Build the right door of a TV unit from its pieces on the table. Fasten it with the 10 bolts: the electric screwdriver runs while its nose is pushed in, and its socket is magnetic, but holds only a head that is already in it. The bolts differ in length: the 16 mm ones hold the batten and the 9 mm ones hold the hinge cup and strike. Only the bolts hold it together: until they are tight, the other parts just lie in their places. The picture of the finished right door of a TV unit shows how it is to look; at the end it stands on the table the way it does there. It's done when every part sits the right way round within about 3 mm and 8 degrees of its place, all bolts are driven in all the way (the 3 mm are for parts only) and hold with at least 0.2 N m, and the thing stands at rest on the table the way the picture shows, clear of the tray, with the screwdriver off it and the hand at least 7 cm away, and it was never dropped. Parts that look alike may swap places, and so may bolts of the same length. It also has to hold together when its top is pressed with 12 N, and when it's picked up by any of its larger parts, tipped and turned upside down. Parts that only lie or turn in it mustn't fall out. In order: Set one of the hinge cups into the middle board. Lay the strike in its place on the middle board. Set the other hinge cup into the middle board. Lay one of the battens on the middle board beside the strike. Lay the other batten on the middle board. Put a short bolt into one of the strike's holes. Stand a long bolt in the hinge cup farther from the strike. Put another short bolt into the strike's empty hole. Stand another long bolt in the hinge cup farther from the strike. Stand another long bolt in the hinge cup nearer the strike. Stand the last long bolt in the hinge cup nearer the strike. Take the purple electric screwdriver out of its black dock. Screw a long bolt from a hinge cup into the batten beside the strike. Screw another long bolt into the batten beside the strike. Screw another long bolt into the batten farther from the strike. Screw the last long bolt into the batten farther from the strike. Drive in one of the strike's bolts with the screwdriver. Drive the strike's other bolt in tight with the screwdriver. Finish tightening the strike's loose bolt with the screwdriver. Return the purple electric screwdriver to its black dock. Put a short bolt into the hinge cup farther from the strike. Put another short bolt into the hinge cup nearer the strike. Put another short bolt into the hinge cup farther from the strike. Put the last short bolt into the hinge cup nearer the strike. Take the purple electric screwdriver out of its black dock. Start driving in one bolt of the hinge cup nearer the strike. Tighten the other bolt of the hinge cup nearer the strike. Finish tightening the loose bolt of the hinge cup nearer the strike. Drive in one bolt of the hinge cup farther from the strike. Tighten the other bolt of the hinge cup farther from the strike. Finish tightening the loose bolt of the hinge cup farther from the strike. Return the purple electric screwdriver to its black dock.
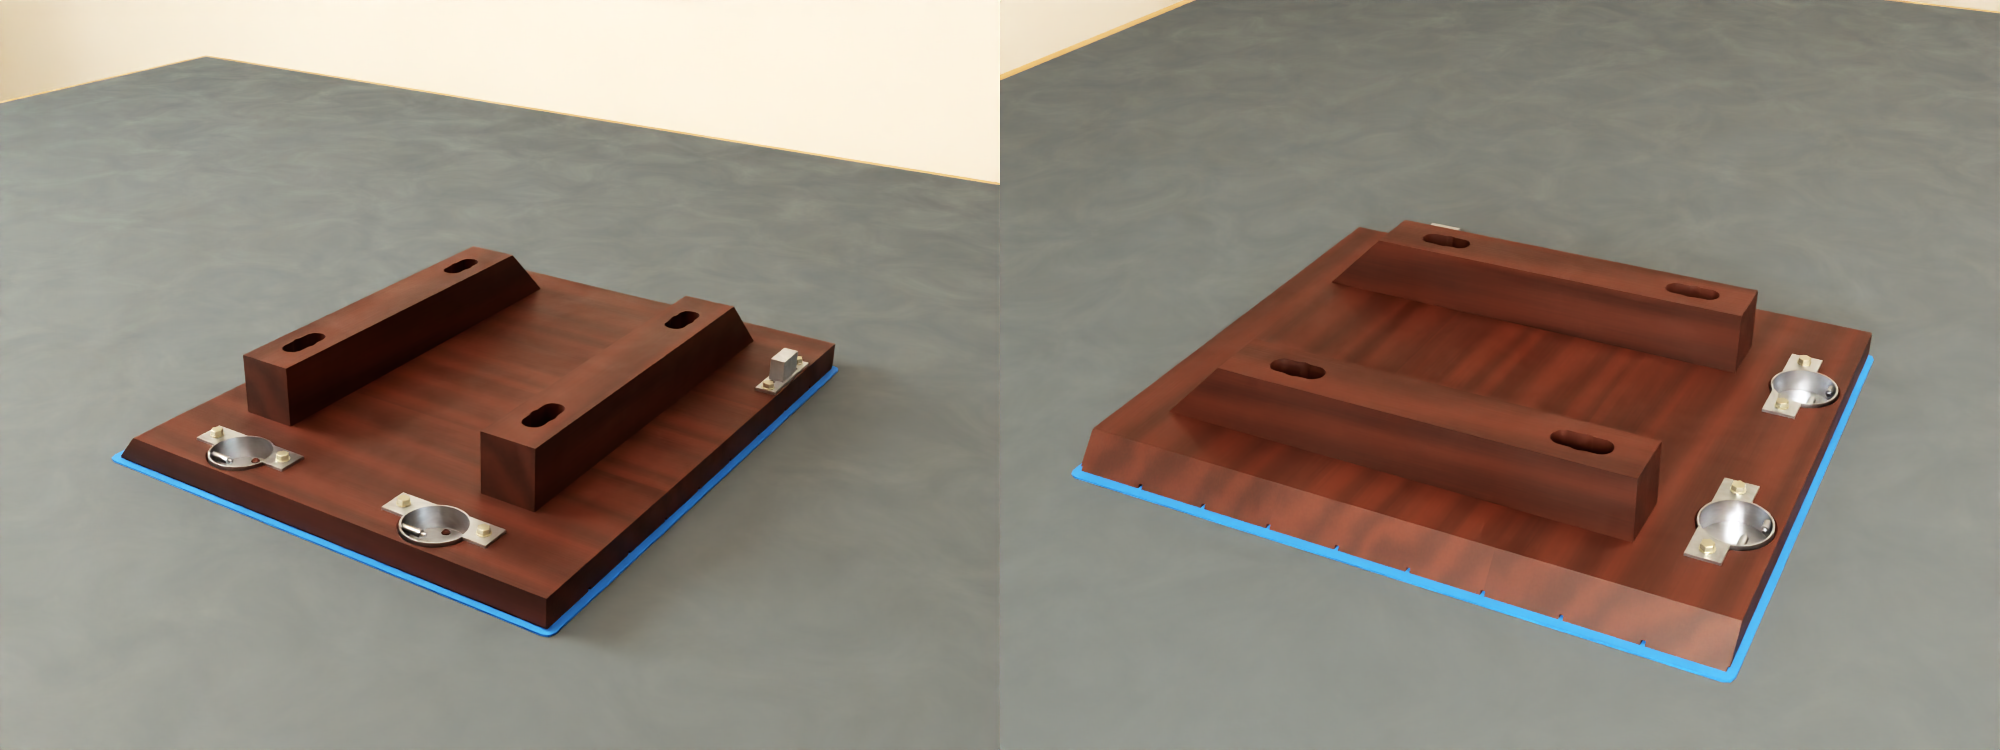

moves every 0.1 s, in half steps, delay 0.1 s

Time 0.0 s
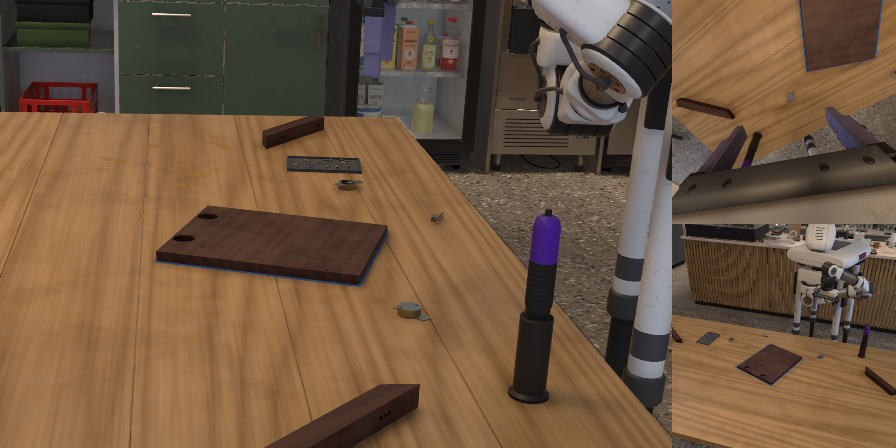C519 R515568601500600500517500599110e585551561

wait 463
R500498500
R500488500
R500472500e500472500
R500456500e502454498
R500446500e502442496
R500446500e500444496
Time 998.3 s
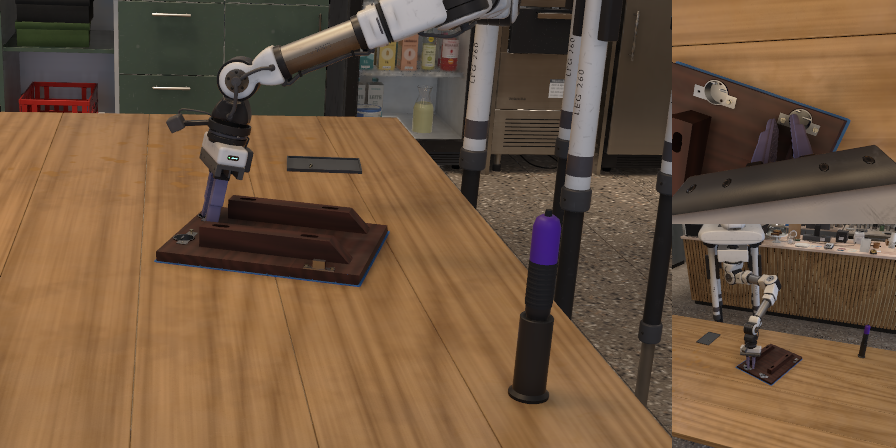C519 R454647682482598493467500595018e549555693

hold
hold
hold
hold
hold
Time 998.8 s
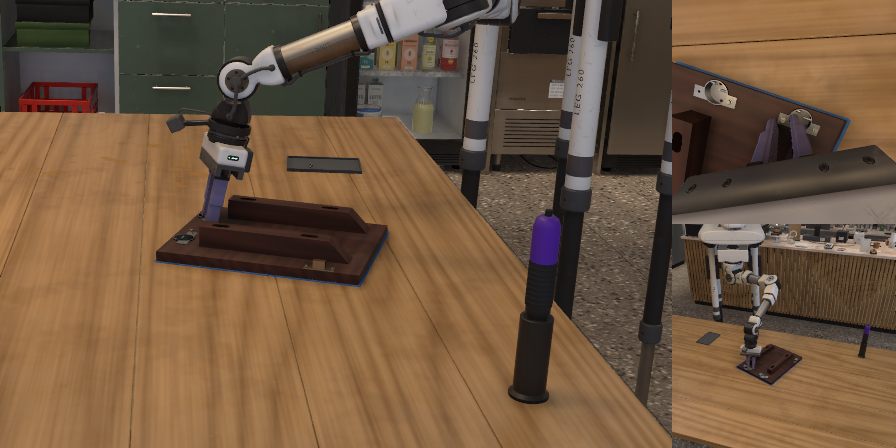C519 R454647682482598493467500595018e549555693

hold
hold
hold
hold
hold
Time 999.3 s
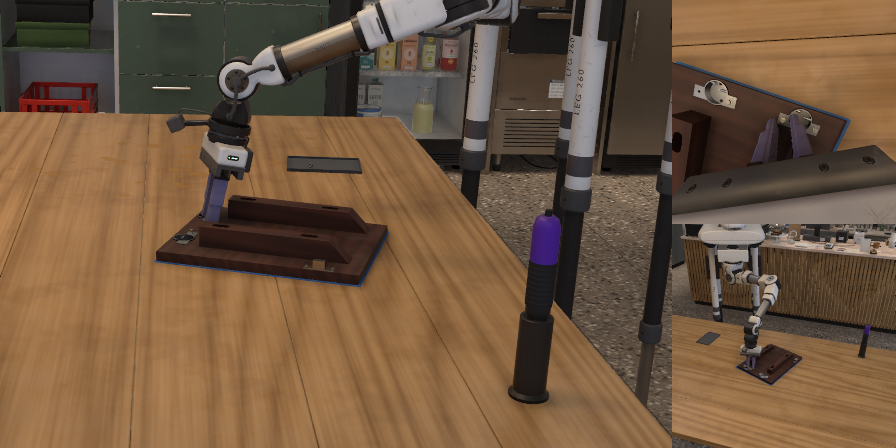C519 R454647682482598493467500595018e549555693

hold
hold
hold
hold
hold
hold
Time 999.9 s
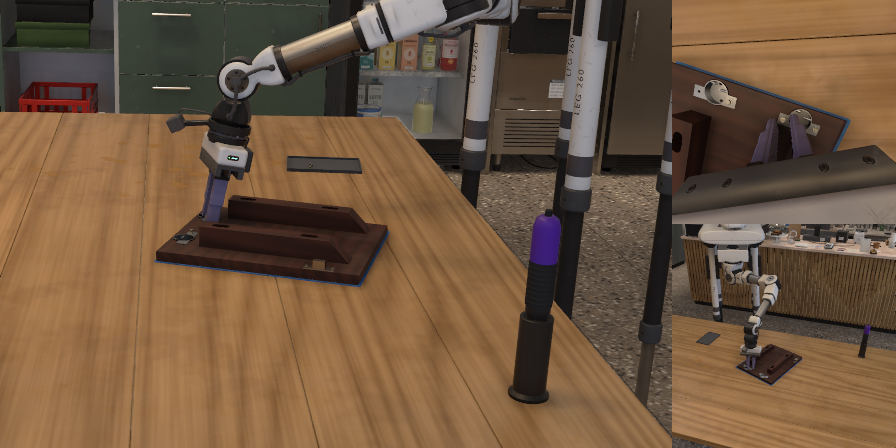C519 R454647682482598493467500595018e549555693

hold
hold
hold
hold
hold
hold
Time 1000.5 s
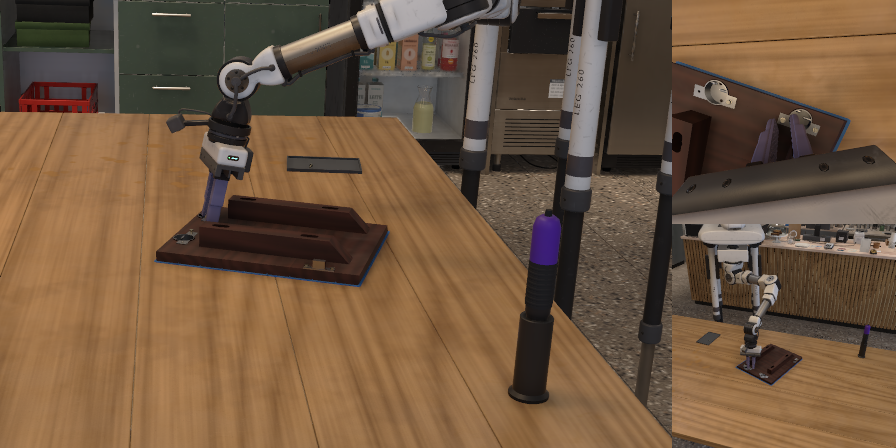C519 R454647682482598493467500595018e549555693

hold
hold
hold
hold
hold
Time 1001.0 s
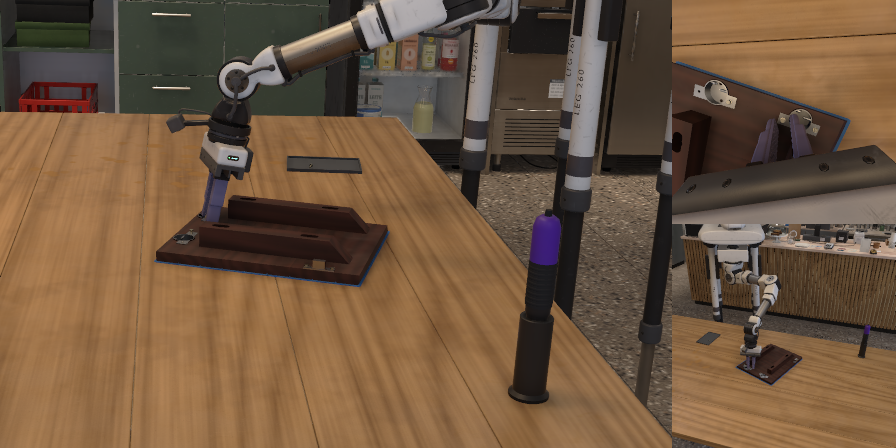C519 R454647682482598493467500595018e549555693

hold
hold
hold
hold
hold
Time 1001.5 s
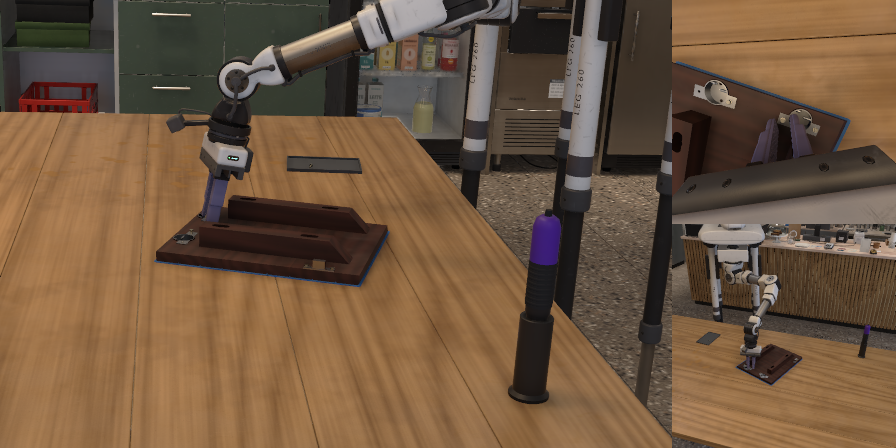C519 R454647682482598493467500595018e549555693

hold
hold
hold
hold
hold
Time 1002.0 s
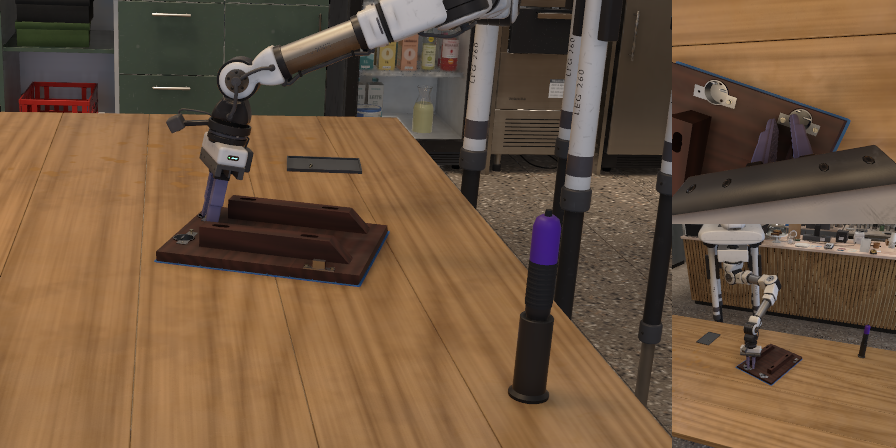C519 R454647682482598493467500595018e549555693

hold
hold
hold
hold
hold
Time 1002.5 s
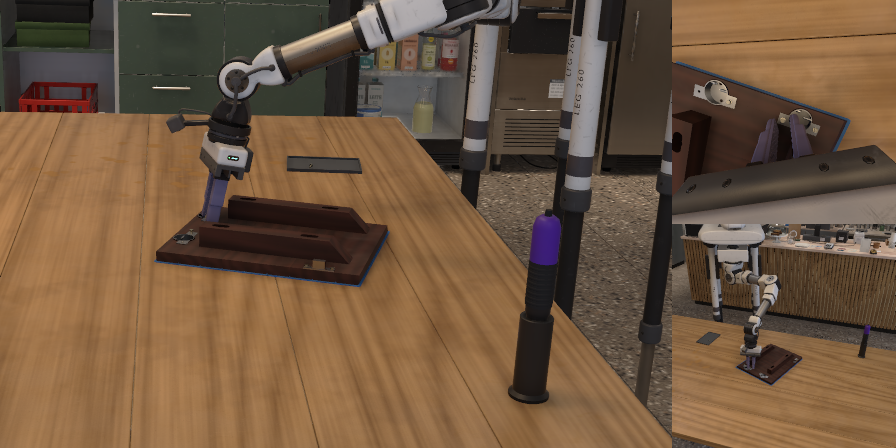C519 R454647682482598493467500595018e549555693

hold
hold
hold
hold
hold
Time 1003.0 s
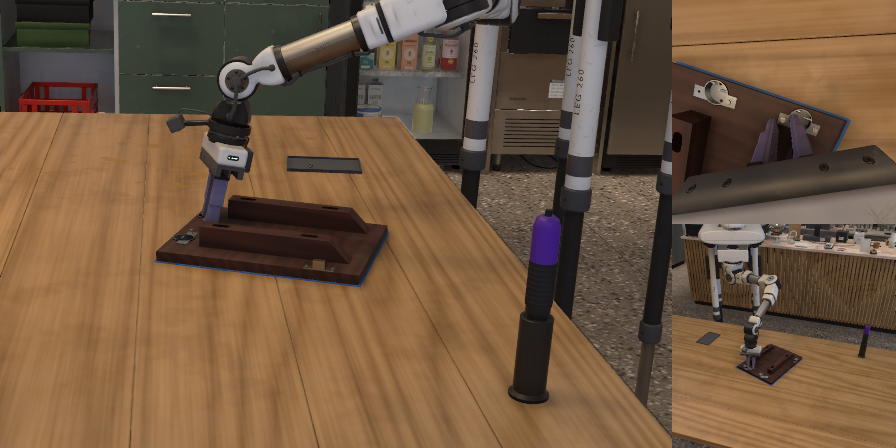C519 R454647682482598493467500595018e549555693

hold
hold
hold
hold
hold
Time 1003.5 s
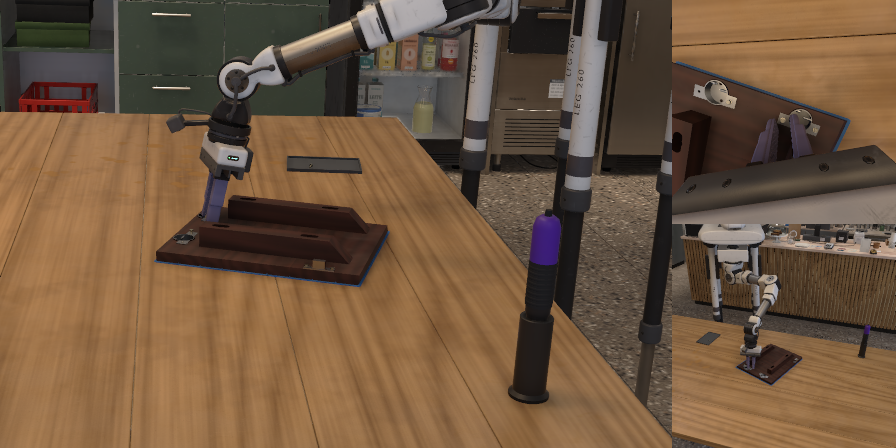C519 R454647682482598493467500595018e549555693

hold
hold
hold
hold
hold
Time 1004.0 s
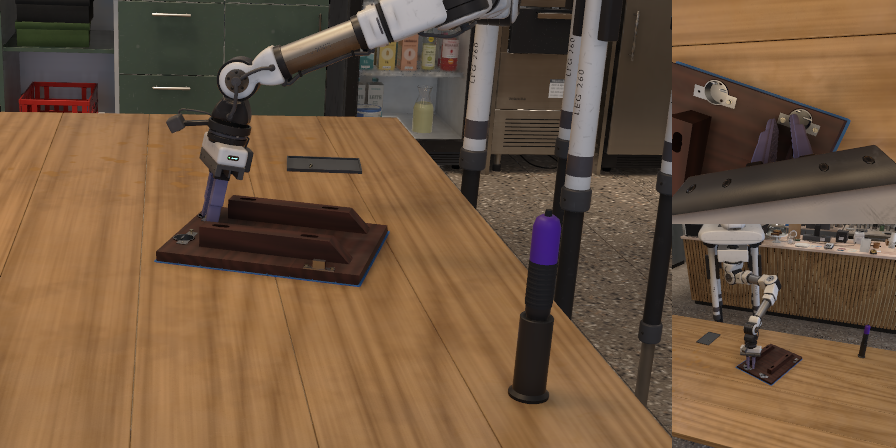C519 R454647682482598493467500595018e549555693

hold
hold
hold
hold
hold
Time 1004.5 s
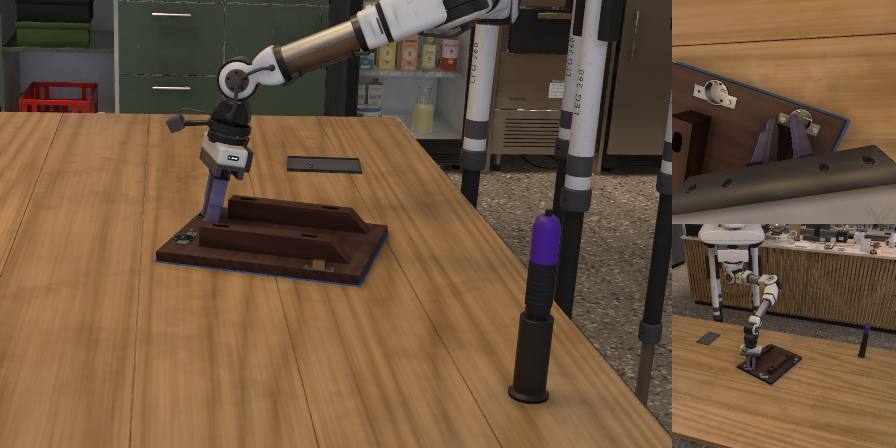C519 R454647682482598493467500595018e549555693

hold
hold
hold
hold
hold
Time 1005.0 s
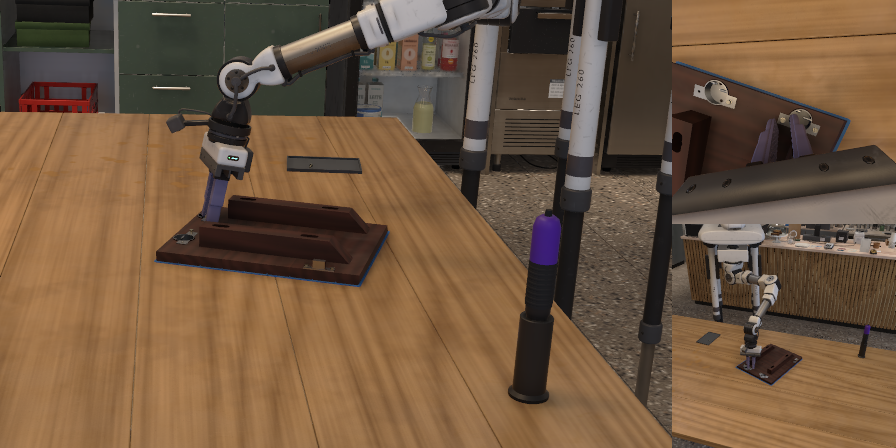C519 R454647682482598493467500595018e549555693

hold
hold
hold
hold
hold
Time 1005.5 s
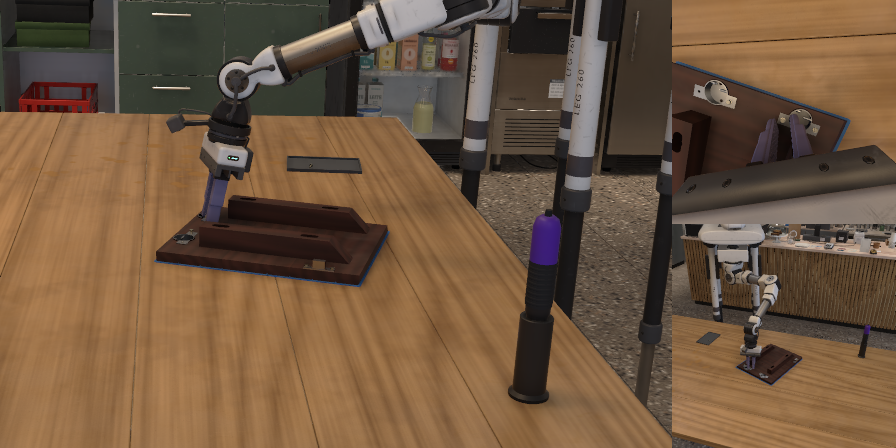C519 R454647682482598493467500595018e549555693

hold
hold
hold
hold
hold
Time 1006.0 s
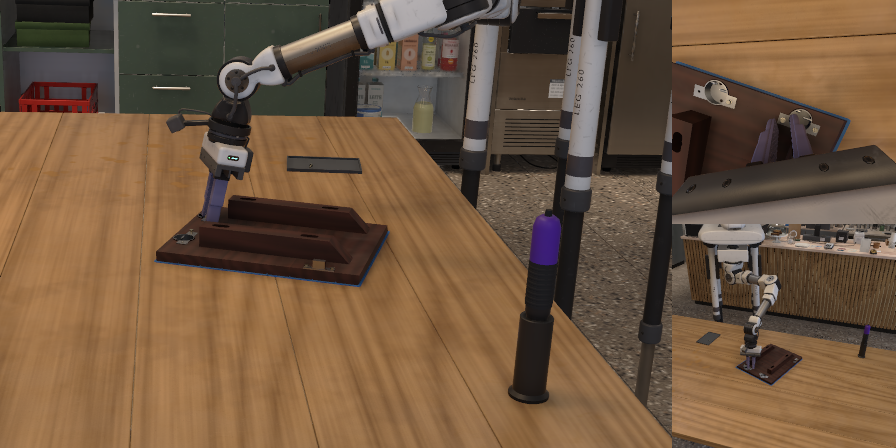C519 R454647682482598493467500595018e549555693

hold
hold
hold
hold
hold
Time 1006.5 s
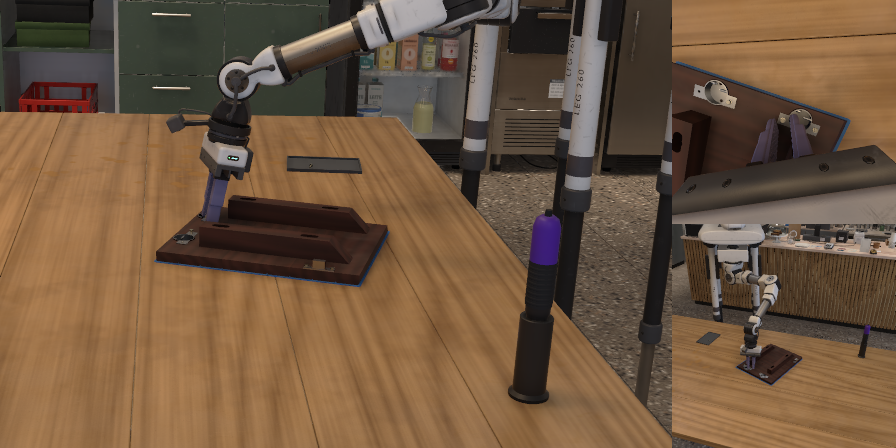C519 R454647682482598493467500595018e549555693

hold
R500494500
R502480500
R502460500
R500442500
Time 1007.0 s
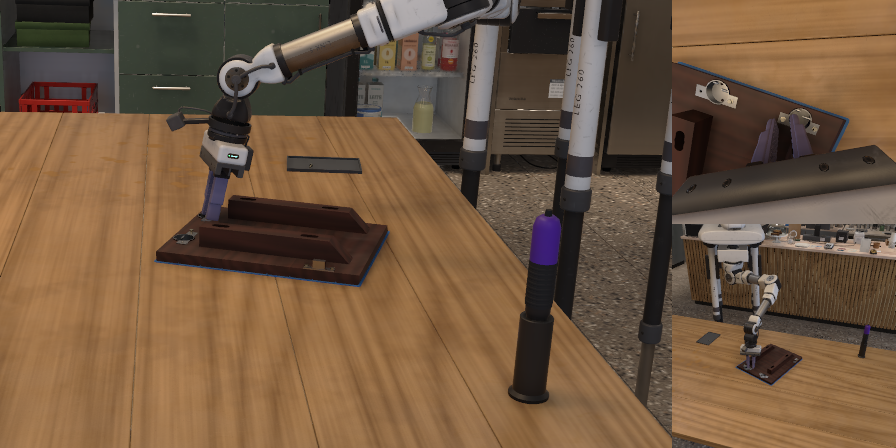C519 R454646682482598493467500595018e549554693

R498438500
R498450500
R498470502
R500488502
hold
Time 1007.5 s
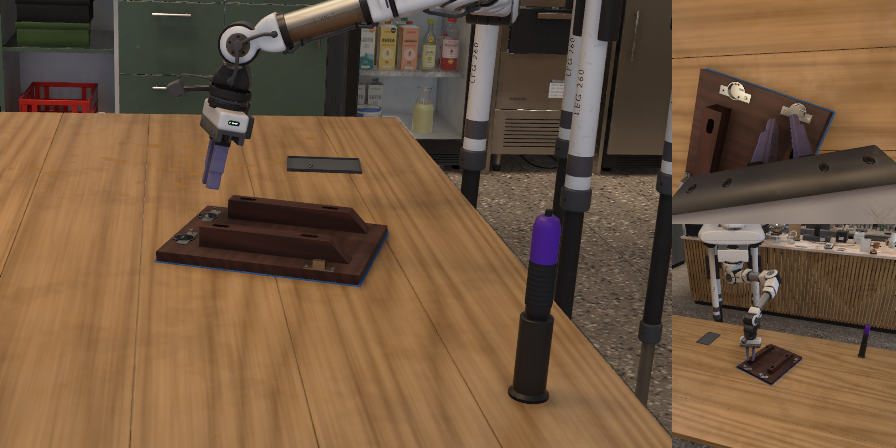C519 R454633682481598493467501595018e551547694

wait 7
B500501500
B501504500
B501510500
R500500498 B502517500
B503523500
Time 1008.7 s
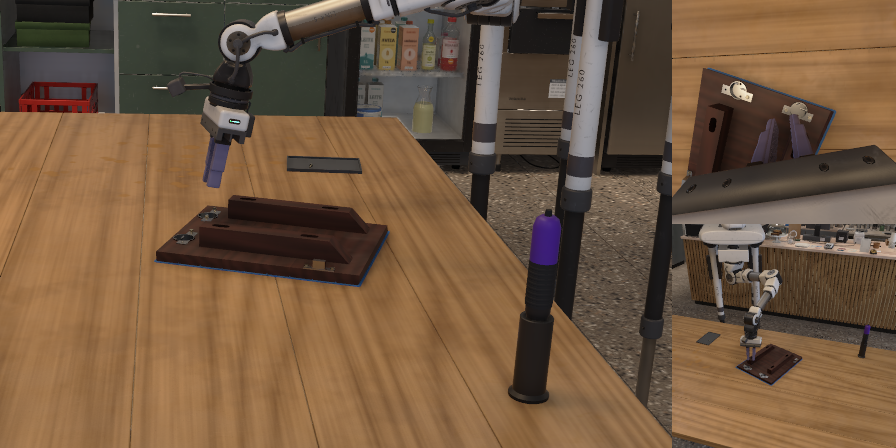C519 R455633680482598493467501595018e552547692

B504528500
B504533500
B505537499
B505540499
B505542500
